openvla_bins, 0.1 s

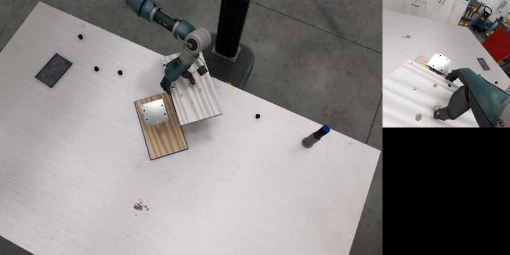R -41 -157 1225, 17 42 89, -95 32 3, 82, tips 15 -2 124, 24 95 125, 6 95 125, -10 43 56, -22 41 51. Base. Camera 1310, 1 -31 -95

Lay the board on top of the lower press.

124 131 127 128 128 128 178 128 128 128 128 128 128 128 128 128 128 128 128 128 128 128 128 128 128
